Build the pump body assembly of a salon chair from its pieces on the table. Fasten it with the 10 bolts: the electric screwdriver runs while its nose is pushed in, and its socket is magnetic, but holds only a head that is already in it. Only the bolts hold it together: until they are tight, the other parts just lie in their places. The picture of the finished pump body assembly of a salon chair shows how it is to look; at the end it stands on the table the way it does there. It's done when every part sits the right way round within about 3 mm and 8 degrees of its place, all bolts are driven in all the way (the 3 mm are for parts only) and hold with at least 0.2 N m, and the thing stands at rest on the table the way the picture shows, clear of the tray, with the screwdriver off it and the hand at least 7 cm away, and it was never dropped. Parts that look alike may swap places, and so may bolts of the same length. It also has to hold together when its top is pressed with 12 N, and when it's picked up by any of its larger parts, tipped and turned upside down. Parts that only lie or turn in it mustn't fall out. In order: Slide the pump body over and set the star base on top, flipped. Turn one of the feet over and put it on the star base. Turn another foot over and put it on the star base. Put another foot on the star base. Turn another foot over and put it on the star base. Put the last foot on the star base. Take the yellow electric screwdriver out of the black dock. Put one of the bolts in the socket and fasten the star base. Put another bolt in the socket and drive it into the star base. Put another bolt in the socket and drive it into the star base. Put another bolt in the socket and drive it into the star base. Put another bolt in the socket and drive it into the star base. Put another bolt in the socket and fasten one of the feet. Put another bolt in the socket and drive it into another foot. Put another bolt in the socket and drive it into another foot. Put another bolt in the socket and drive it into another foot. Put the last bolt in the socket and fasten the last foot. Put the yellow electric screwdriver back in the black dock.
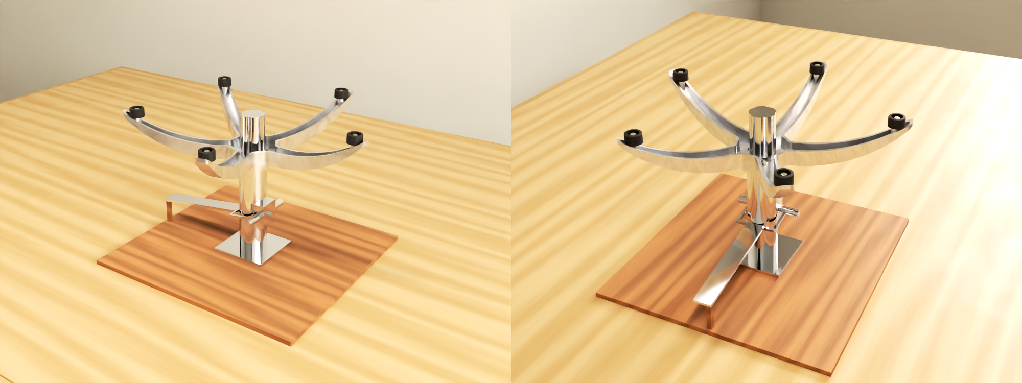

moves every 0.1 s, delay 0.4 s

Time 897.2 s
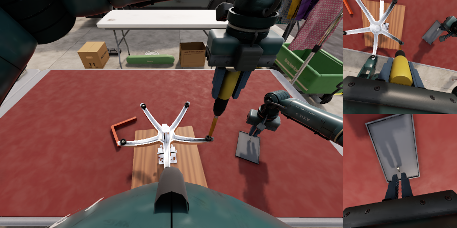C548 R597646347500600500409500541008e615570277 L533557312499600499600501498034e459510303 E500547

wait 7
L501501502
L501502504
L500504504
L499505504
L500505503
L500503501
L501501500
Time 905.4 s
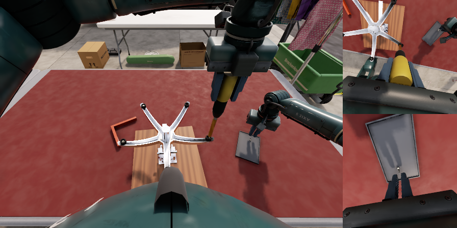C548 R597646347500600500409500541008e615570277 L533561314499600499600501498034e460512304 E500547

L500499500
hold
L501499500
hold
L500499500
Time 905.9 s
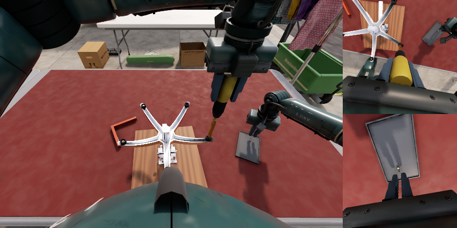C548 R597646347500600500409500541008e615570277 L533561314499600500600501498034e460512304 E500547

hold
hold
hold
hold
hold
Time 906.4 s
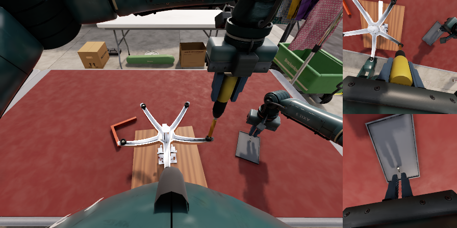C548 R597646347500600500409500541008e615570277 L533561314499600499600501498034e460512304 E500547

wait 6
L500497499
L500495499
hold
L499499500
L499501501
L499502501
L500502500
L500501500
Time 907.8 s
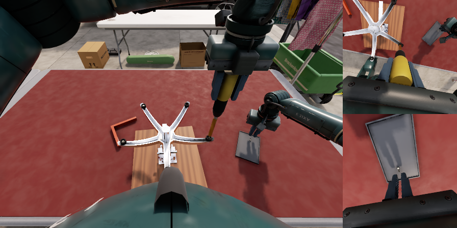C548 R597646347500600500409500541008e615570277 L533560314499600499600501498034e460512304 E500547

hold
L500499499
L499499499
L499498500
hold
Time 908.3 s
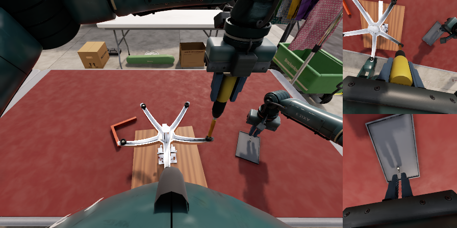C548 R597646347500600500409500541008e615570277 L533561314499600499600501498034e459512304 E500547

L500499501
hold
L500501500
hold
hold
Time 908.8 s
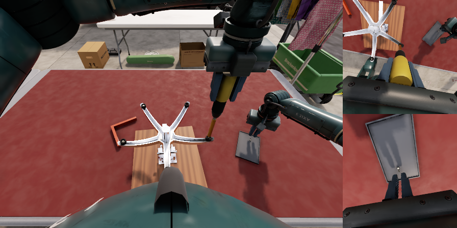C548 R597646347500600500409500541008e615570277 L533561314499600499600501498034e459512304 E500547

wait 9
L500499500
L500498500
L500496500
L501496500
L501499500
L501502500
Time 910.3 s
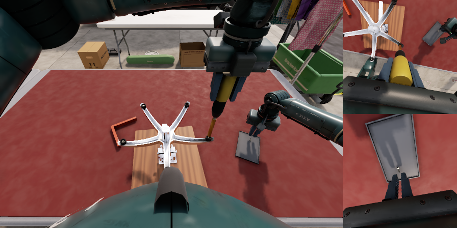C548 R597646347500600500409500541008e615570277 L533561314499600499600501498034e459512304 E500547

L500502500
L500501500
L501500500
L501499499
L500499498
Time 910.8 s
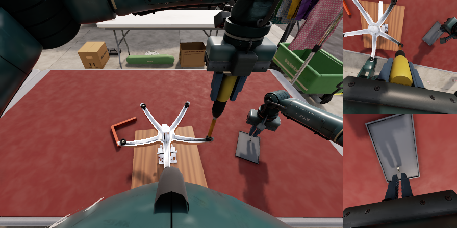C548 R597646347500600500409500541008e615570277 L533561314499600499600501498034e460512304 E500547

L499499499
L499499500
L500498500
L501498500
L501499500
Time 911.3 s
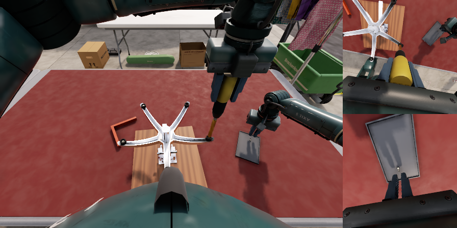C548 R597646347500600500409500541008e615570277 L533561314499600499600501498034e460512304 E500547

L500500500
hold
hold
hold
hold
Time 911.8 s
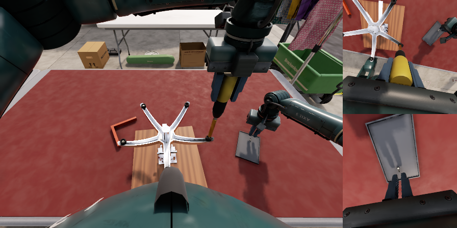C548 R597646347500600500409500541008e615570277 L533561314499600499600501498034e460512304 E500547

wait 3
L500501500
L500502500
L500502500
L500502500
L500502500
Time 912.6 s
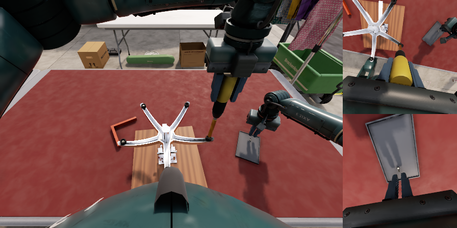C548 R597646347500600500409500541008e615570277 L533561314499600499600501498034e460512304 E500547

L500502500
L500502500
L500499500
hold
hold
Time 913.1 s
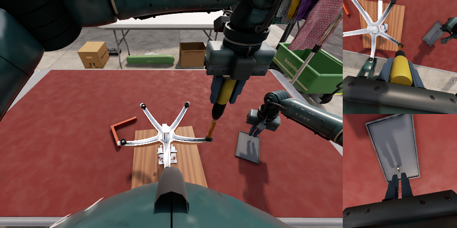C548 R597646347500600500409500541008e615570277 L533563314499600499600501498034e460513304 E500547

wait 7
L501500500
L502500500
L502500499
L502501499
L501500499
hold
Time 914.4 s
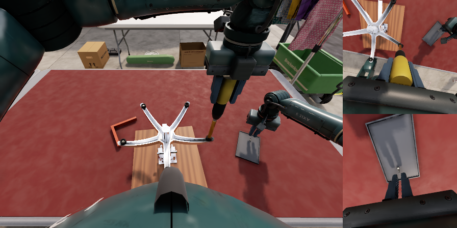C548 R597646347500600500409500541008e615570277 L533563314499600499600501498034e460513304 E500547

L500500500
L499500500
L498500501
L497500501
L496500501
hold
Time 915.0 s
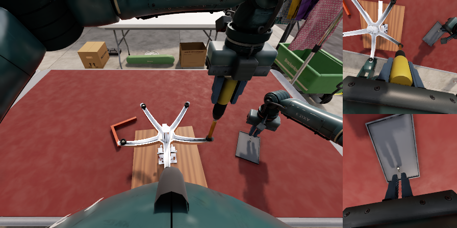C548 R597646347500600500409500541008e615570277 L534563314499600500600501498034e461513304 E500547

L498499500
hold
L499500500
hold
hold
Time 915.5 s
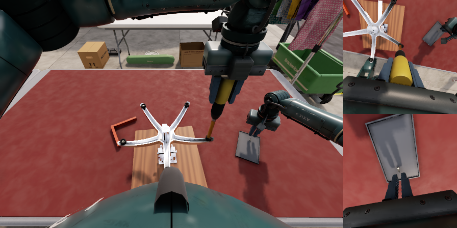C548 R597646347500600500409500541008e615570277 L533563314500600499600500498034e458513304 E500547

hold
hold
hold
hold
hold
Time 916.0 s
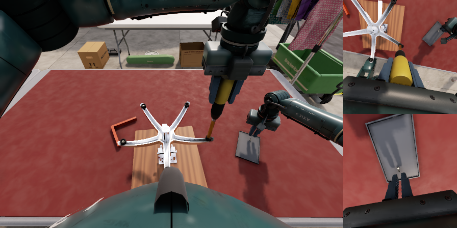C548 R597646347500600500409500541008e615570277 L532563314500600499600500498034e458513304 E500547

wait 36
L501501499
L502502499
L502503499
hold
hold
L500503500
hold
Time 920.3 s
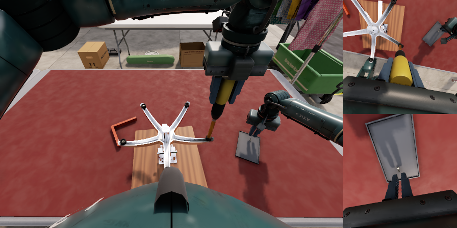C548 R597646347500600500409500541008e615570277 L533563314500600500600500498034e459513304 E500547

hold
L501503499
hold
hold
L500503500
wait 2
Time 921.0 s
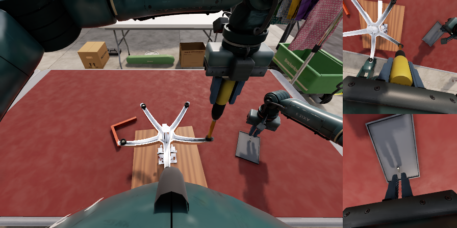C548 R597646347500600500409500541008e615570277 L533563314500600500600500498034e459513304 E500547

L500503499
hold
L500504499
L500503500
hold
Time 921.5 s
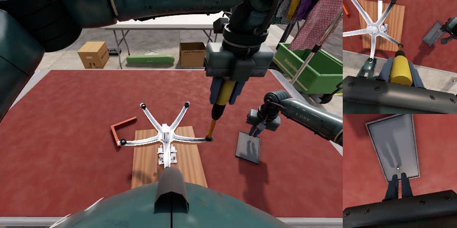C548 R597646347500600500409500541008e615570277 L533563314500600499600500498034e460513304 E500547

L500503500
hold
hold
hold
L500504499
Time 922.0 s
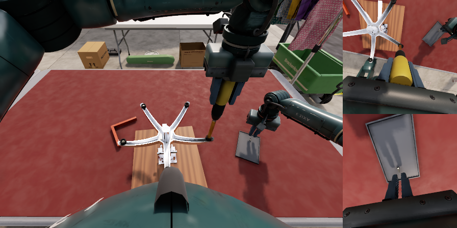C548 R597646347500600500409500541008e615570277 L533564314500600500600500498034e459513304 E500547

hold
L500503500
hold
hold
hold
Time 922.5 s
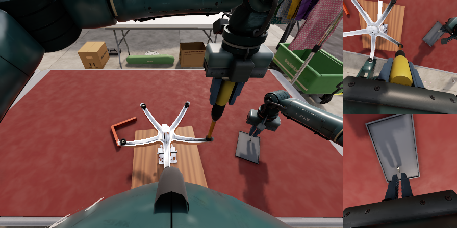C548 R597646347500600500409500541008e615570277 L533564314500600500600500498034e459513304 E500547

L501503499
hold
L500504499
L500503500
L500503500
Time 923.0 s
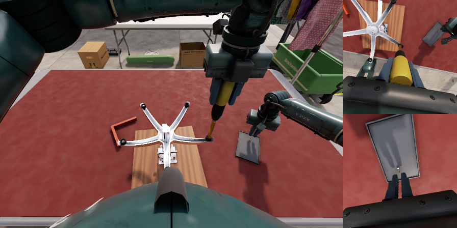C548 R597646347500600500409500541008e615570277 L533564314500600499600500498034e459514304 E500547

hold
hold
L500504499
hold
L500503500
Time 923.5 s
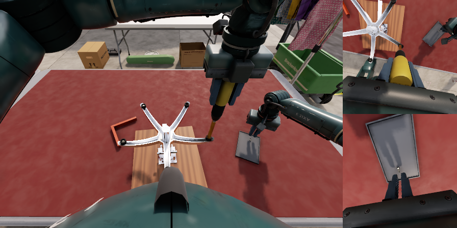C548 R597646347500600500409500541008e615570277 L533564314500600499600500498034e459514304 E500547

hold
hold
hold
L500504499
hold
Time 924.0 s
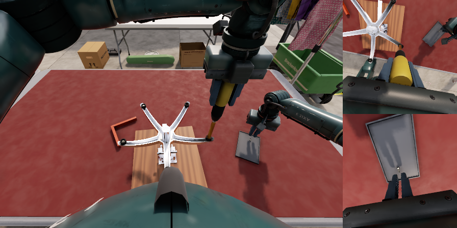C548 R597646347500600500409500541008e615570277 L533564314500600500600500498034e459514305 E500547

hold
hold
hold
hold
hold
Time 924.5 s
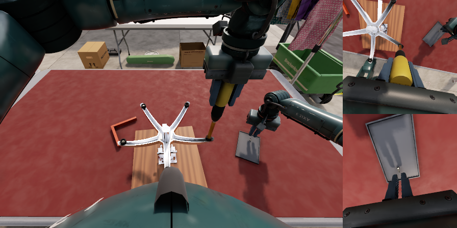C548 R597646347500600500409500541008e615570277 L533565314500600500600500499034e459514305 E500547

hold
hold
hold
hold
hold
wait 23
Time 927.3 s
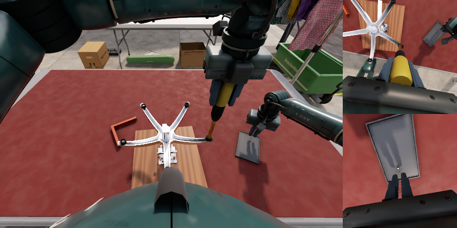C548 R597646347500600500409500541008e615570277 L533565314500600500600500498034e459514305 E500547

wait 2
R500501500
R500503500 L500501500
R500506500500501500500 L500499500
R500510500 L500497500
R500511500500501500500 L500496500
R500510499500501500500 L500494499
R500507499 L500493499
R500505499
R500504500
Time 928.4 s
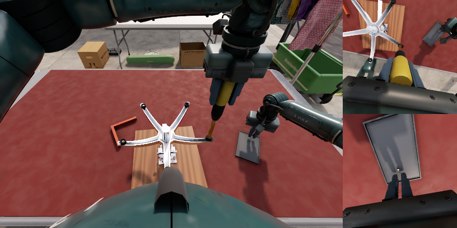C548 R597649346500600499409500542008e615571277 L533564314500600499600500498034e459514304 E500547

R500503500
hold
hold
R499501500500500500491
hold
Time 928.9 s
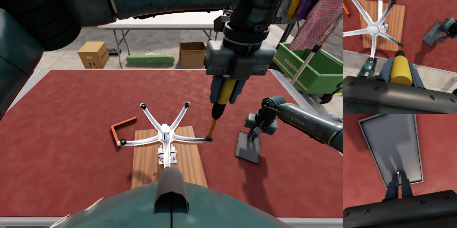C548 R597652346500600499410500543008e614573277 L533563314499600499600501498034e459513304 E500547

R500500500
hold
hold
hold
hold
hold
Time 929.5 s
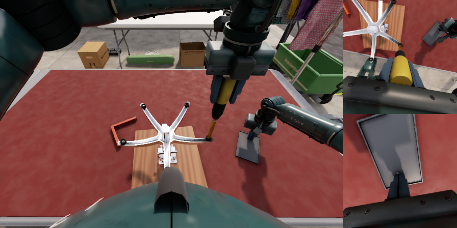C548 R597652346500600500410500543001e613573277 L533563314499600499600501498034e460513304 E500547

R500499500
R500497500
R500494500
R500492500
R500491500
hold
R500498500
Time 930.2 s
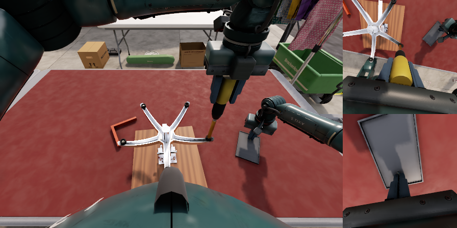C548 R597652346500600499410500543002e614573277 L533563314499600499600501498034e459513304 E500547

hold
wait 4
R499498500500501501500 L500498500
R497494500500503503500 L500495499
R493488499499506507500 L500491500
R488481497499509511500 L499486502
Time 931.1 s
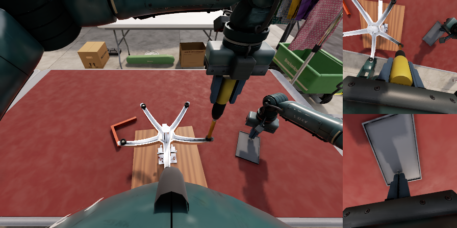C548 R597649346500600499410500543002e615571277 L533563314499600499600501498034e459513304 E500547

R483472497497513517500 L497482506
R478464497495518523500 L495481511
R473458498493521527500 L491485518
R471457498490522530500 L488492525
R469458497488522531500 L486498528
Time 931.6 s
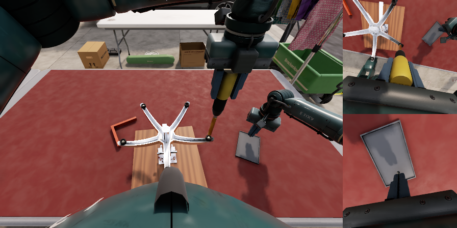C548 R594643346488599499415490552002e616570276 L533558315499600499600501498034e460512303 E500547

R466460497487520530500 L486500529
R462465496486517528500 L488500525
R459472496485515526500 L492499519
R455478495485513524500 L496499511
R452482495486510522500
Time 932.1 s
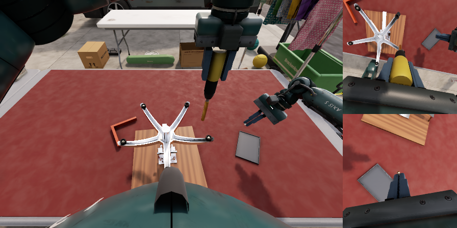C548 R579621344440580499454467582002e620569272 L527554326500600499600500498034e458510303 E500547

R451485493486508521500
R451487492486507520500
R453489491486506518500
R456490491488504516500
R461491491491503513500 L500499500
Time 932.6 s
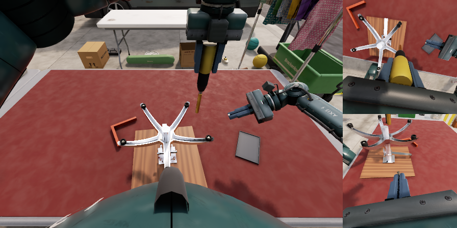C548 R555608342412547500488478597002e619574269 L525554333499600499600501498034e457512304 E500547

R468492492494502509500
R474493493496501505500
R481495494
R486496494499500501500
R491497496
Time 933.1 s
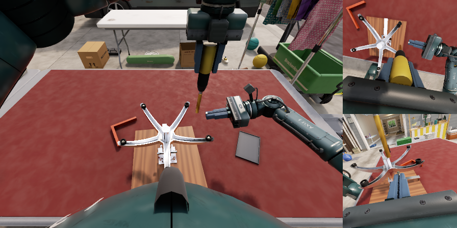C548 R533602338402520500500498600002e613583268 L525554333499600499600500498034e457512304 E500547

R494498497
hold
hold
hold
hold
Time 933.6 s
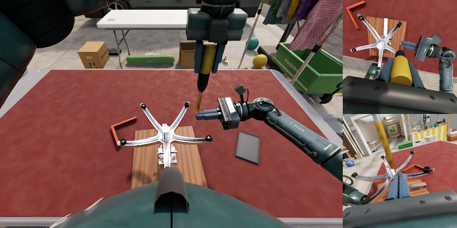C548 R524600335401516500501501600002e611586268 L525554333499600499600501498034e457512304 E500547

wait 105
R500499499498500500500
R500498498493500500500
R500496497489500500500
R500493496486500500500
R501493496488500500500
R501495497493500500500
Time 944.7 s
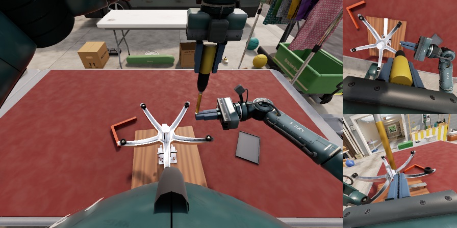C548 R524599335401516500500502600002e611586268 L525554333499600499600501498034e457512304 E500547

hold
R500499500
L500499500
hold
R500499500
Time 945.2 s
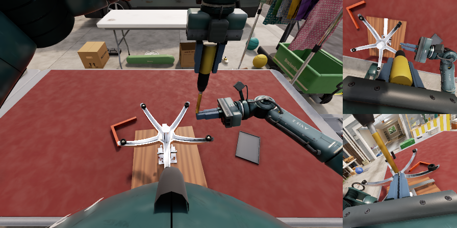C548 R524597333401516497501521598002e613583268 L525554333499600499600500498034e457512304 E500547

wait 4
R500498499
R500498498
R499498498
R499499499503500501500
R500500500507500501500
R500500501511500500500 L500500500500502500500
R500499502513500500500e502499498 L501500501500504500500
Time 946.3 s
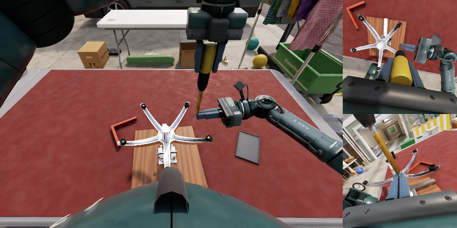C548 R524596333401516497501521598002e613583268 L525553333500600499600500498034e457512304 E500547

R500498502512500500500 L501500501501510500500
R501498502507500500500 L500500500501517500500
R500498501503500501500 L499500500500523499500
L499501501500527499500
L499501500500528500500
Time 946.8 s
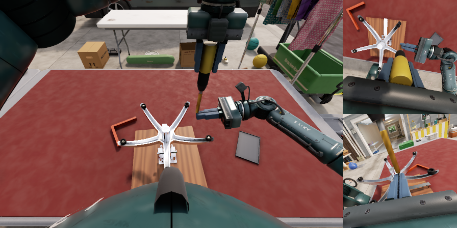C548 R524596333401516500501505600002e614584267 L525553333499600499600501494034e458512304 E500547

L500501500500528500500
L500501500500529500500
L500501501500529500500
L500501500500529500500
L499500500500528499500
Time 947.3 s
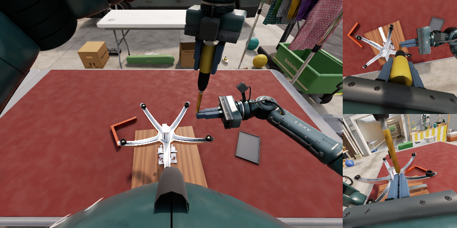C548 R524596334401516501501501600001e614584267 L524553333499600500587500451034e458513304 E500547

L499500500500527499500
L499501501500526500500
L500501501500517500500
L501500500500502500500
L500500500500493500500
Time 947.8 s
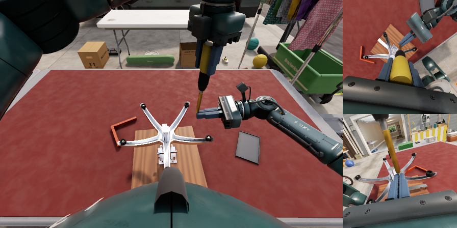C548 R524596334401516501501501600001e613584267 L524553334499600500551500414034e457514305 E500547

R500500499 L500501500500492500500
L500501500
L500501500501498500500
hold
hold
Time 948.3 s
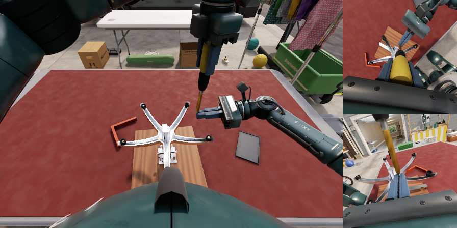C548 R524596334401516501501501600002e613584267 L524553334499600500539500408034e458515305 E500547

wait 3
R500500500
R500501500
hold
R500501499 L500499500
hold
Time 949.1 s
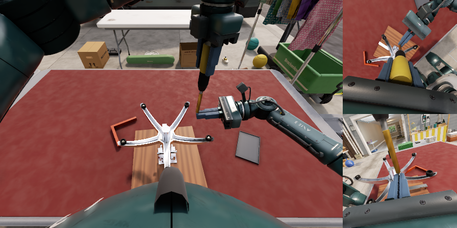C548 R524596334401516501501501600002e614584267 L524554334499600499542500409034e457515305 E500547

hold
hold
hold
hold
hold
hold
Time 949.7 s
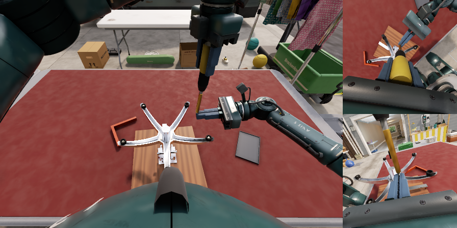C548 R524597334401516501501501600002e613584267 L524554334499600500542500409034e457515305 E500547

hold
hold
hold
hold
hold
hold
R500500500
hold
hold
R500500500
hold
R500501500
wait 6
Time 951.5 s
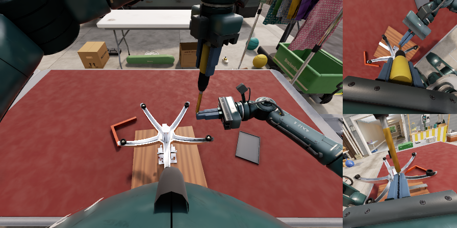C548 R524597334401516501501501600002e613584267 L524554334499600500542501409034e457515305 E500547

hold
hold
hold
hold
hold
hold
hold
hold
hold
hold
hold
hold
R500501500
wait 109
R500501500
R500503500
R500504501 L500499500500498500500
R500504504 L500499500500494500500
R500502505 L500499500500489500500
R500501504 L501499500500483499500
R500501502 L501498500500477499500
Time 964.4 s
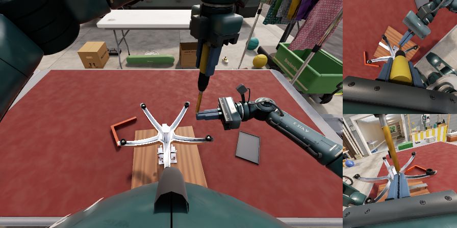C548 R524598334401516501501501600002e613584267 L524554334499600500542501409034e457515305 E500547

R500500501 L501498500500472500500
L501498500500470500500
L501499499500470500500
L500499499500470500500
L500499500500470500500
